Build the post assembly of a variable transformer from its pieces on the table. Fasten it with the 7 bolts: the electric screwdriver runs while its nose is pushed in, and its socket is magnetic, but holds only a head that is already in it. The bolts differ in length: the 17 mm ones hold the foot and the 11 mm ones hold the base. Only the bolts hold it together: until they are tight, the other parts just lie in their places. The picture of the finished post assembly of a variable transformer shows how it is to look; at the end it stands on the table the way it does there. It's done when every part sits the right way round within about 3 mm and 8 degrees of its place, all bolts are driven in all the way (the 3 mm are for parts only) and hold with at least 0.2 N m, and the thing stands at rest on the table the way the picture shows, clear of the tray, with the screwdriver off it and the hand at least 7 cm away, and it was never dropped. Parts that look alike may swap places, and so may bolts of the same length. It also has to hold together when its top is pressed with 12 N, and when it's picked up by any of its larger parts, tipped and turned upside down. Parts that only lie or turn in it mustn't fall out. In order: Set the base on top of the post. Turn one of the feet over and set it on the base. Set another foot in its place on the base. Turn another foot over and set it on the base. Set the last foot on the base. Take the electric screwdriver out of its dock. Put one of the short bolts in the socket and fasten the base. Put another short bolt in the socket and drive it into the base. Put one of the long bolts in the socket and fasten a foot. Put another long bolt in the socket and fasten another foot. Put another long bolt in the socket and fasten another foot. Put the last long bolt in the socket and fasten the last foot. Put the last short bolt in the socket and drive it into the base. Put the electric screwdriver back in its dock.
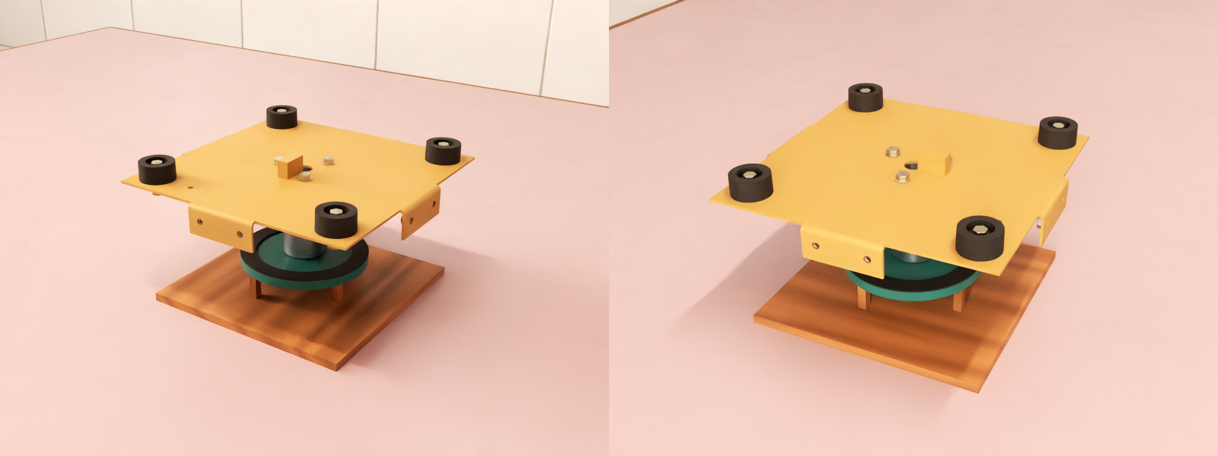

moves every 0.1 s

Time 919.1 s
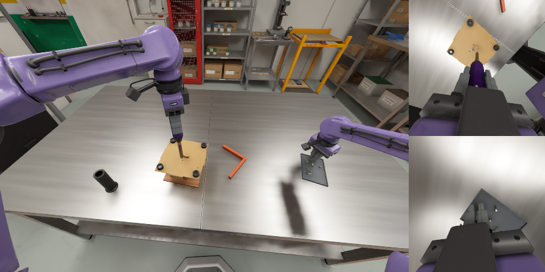C545 R626644360520597510541501409009e619556278 L476581342500600499530499404034e412532289 E497545

R500506499
R500505500
hold
R500502500
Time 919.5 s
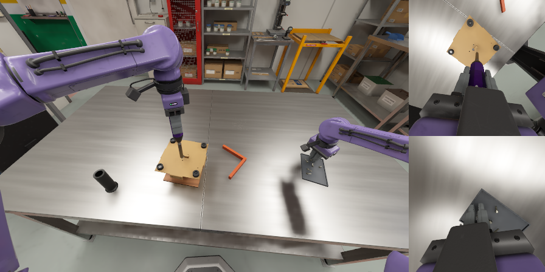C545 R626646360520597510541501409009e619557279 L476581342500600499530499404034e412532288 E497545

hold
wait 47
L500499500
L500501500
L500504501
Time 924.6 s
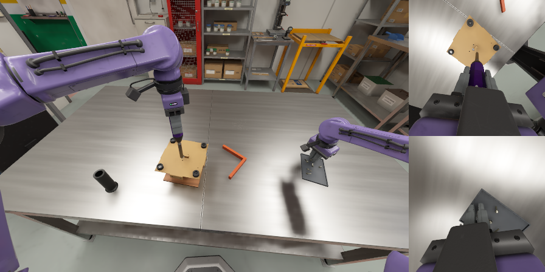C545 R626646361520597510541501409009e619557279 L476581342500600499530499404034e412533289 E497545

L500505501
L500505501
L500504500
L500504499
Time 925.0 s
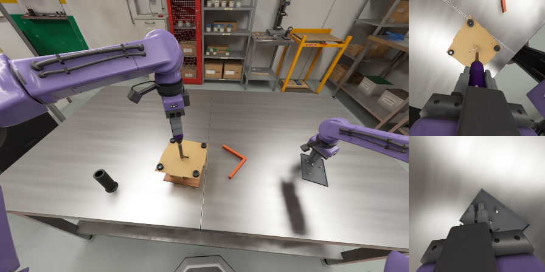C545 R626646361520597510541501409009e619557279 L476583343500600499530499405034e412533289 E497545

L500503499
L500503499
L500503500
L500503500
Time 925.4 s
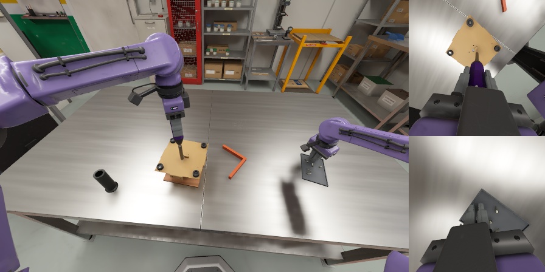C545 R626646361520597510541501409009e619557279 L476584343500600499530499405034e411534289 E497545

R500500500 L500498500
hold
hold
hold
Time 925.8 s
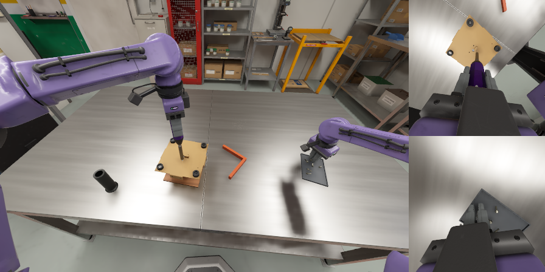C545 R626646361520597510541501409009e619557279 L476584343500600499530499405034e411533289 E497545

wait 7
L501498499
L501497499
hold
L500498500
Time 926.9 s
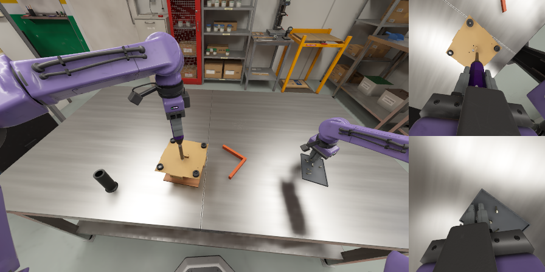C545 R626646361520597510541501409009e619557279 L477584343500600499530499404034e412533289 E497545

L500501500
L500503500
L500504500
L500504500
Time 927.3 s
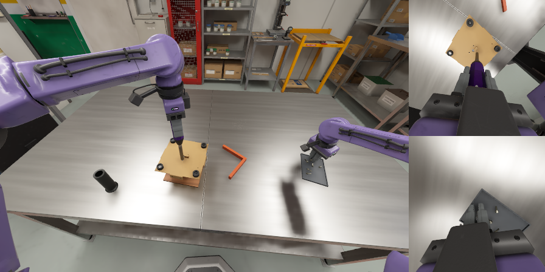C545 R626646361520597510541501409009e619557279 L477585343500600499530499404034e412533289 E497545

L500503500
L500502499
L500502499
L500499500
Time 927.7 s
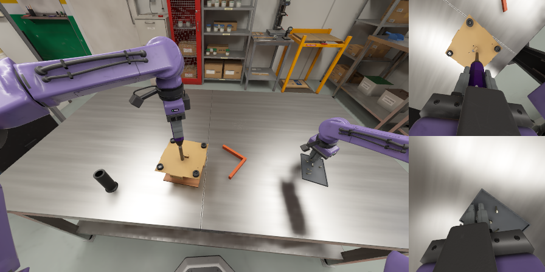C545 R626646361520597510541501409009e619557279 L476586343500600499530499404034e411534289 E497545

L500499500
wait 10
L500501500
L500503500
L500505500
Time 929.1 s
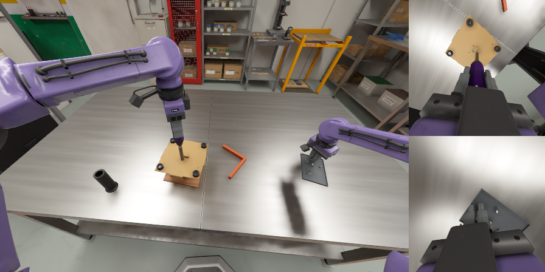C545 R626646361520597510541501409009e619557279 L476586343500600499530499405034e411534290 E497545

L500507500
hold
L500506500
hold
